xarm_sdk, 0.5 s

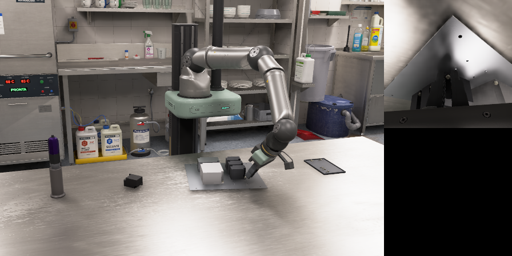R 585 27 33, -45 -29 -84, 53 -85 0, 8. Base. Camera 1755 -597 595, -91 31 -29, 32 95 2
arm.set_servo_cartesian([585.4, 26.6, 33.2, 179.7, 32.5, 31.9])
arm.set_gripper_position(62)
base.move(0.0, 0.0, 0.0)

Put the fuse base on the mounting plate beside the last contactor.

arm.set_servo_cartesian([590.1, 10.3, 91.2, 179.8, 30.8, 26.9])
arm.set_gripper_position(70)
base.move(0.0, -0.1, 0.0)
